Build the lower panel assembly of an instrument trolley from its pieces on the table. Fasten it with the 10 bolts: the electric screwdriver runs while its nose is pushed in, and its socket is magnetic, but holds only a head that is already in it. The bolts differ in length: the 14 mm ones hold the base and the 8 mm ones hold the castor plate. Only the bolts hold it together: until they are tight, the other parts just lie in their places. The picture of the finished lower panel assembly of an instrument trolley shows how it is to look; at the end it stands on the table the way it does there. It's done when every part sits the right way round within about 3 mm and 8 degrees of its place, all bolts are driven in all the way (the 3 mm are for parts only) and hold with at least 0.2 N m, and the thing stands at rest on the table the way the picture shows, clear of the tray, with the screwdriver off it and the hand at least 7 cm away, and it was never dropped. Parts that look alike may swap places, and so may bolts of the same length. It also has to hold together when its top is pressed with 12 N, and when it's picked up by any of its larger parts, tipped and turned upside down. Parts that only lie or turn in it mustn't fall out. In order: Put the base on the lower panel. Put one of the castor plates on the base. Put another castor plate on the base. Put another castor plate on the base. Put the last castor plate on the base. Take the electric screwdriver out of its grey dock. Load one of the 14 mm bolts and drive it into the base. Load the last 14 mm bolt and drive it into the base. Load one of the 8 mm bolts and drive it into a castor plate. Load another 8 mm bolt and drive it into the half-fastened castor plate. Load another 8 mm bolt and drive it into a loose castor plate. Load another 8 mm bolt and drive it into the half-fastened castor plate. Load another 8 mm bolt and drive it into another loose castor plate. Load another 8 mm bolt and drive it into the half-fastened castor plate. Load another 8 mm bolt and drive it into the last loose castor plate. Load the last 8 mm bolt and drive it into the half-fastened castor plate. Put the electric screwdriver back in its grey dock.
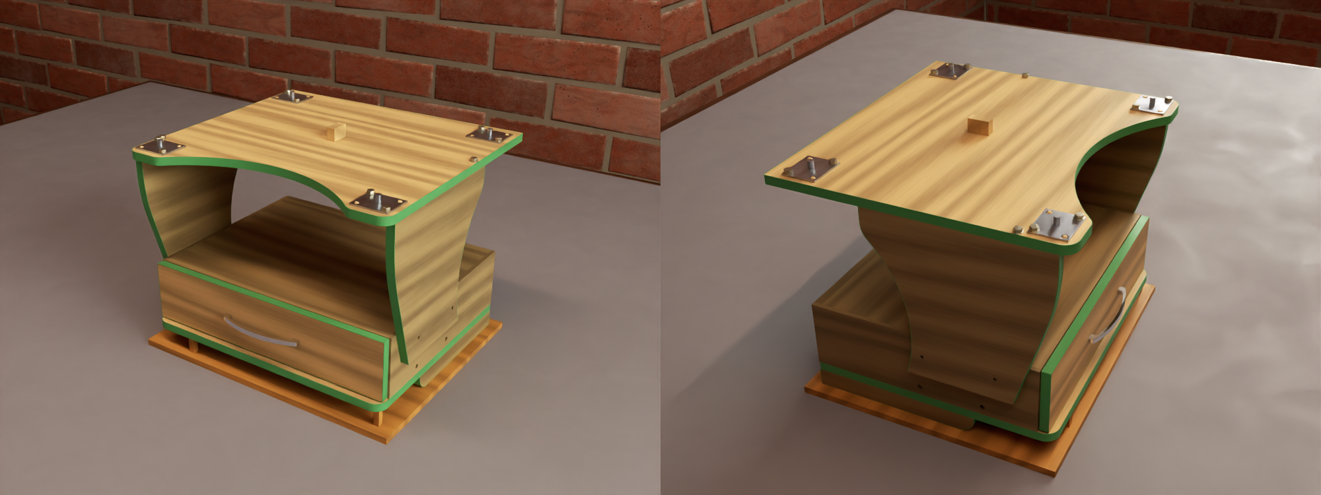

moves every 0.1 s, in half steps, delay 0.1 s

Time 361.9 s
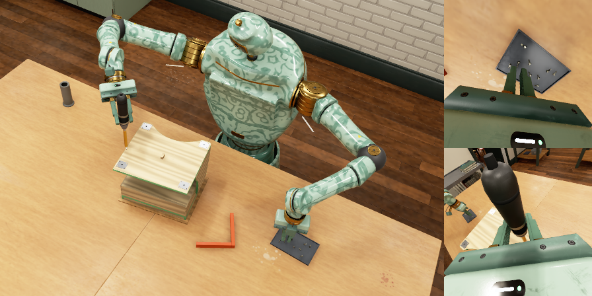C549 R439775517527546416405501470032e415768633 L578854465500600497598500479010e639787503

hold
hold
hold
hold
hold
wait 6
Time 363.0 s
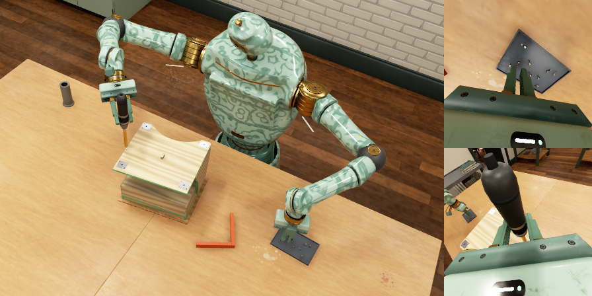C549 R439775517527546416405501470032e415768633 L578854465500600497598500479010e639787503

R500498503
R500500503
R500502503
R500502503
R500502503
R501502501
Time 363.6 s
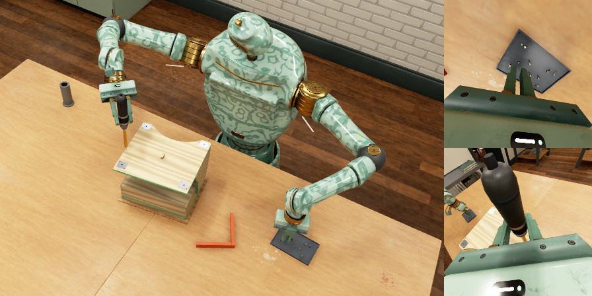C549 R439776517527546415405501470032e415768633 L578854465500600497598500479010e639787503

R501502501
hold
R501500501
R501500501
R501502501
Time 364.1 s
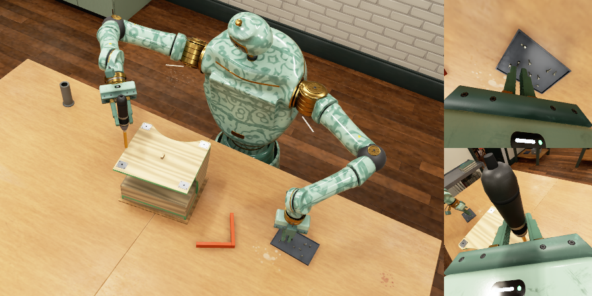C549 R439777517527546416405501470032e415769633 L578854465500600497598500479010e639787503

hold
R501500501
R501500501
R503502503
R500502503
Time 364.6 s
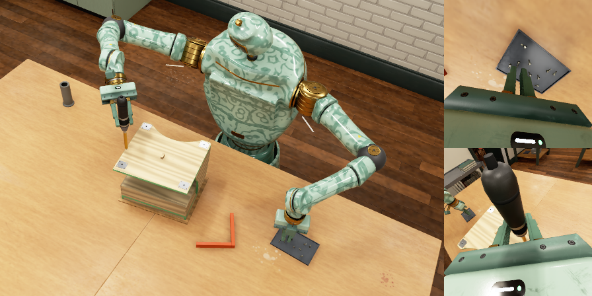C549 R439778517527546416405501470032e415769633 L578854465500600497598500479010e639787503

R500502503
hold
R501498501500500500500
hold
hold
hold
R500498503
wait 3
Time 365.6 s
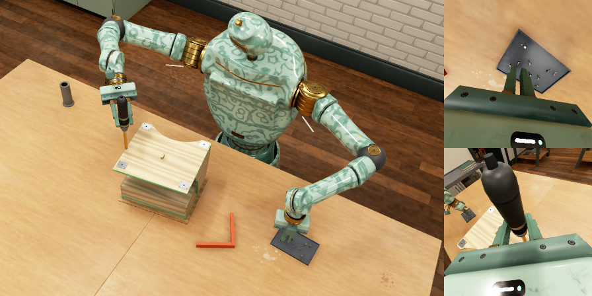C549 R439779517527545415405501470032e415770634 L578854465500600497598500479010e639787503

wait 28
R501500501
R501504501
R501506501
R499508501
R499508501
R500508500
hold
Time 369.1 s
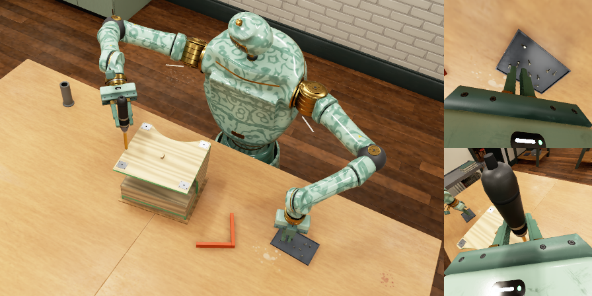C549 R439779517527545415405500470032e415770634 L578854465500600497598500479010e639787503

R500508500
hold
R500510500
hold
hold
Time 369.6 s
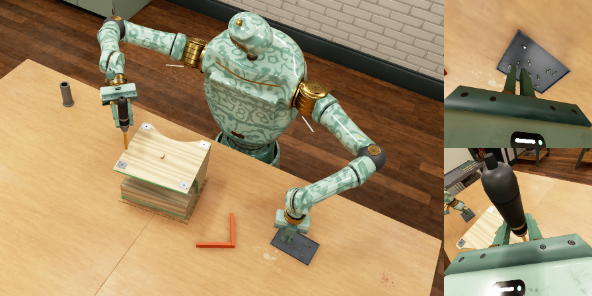C549 R439780517527545415405500470032e415770634 L578854465500600497598500479010e639787503

R500508500
hold
R500510500
hold
hold
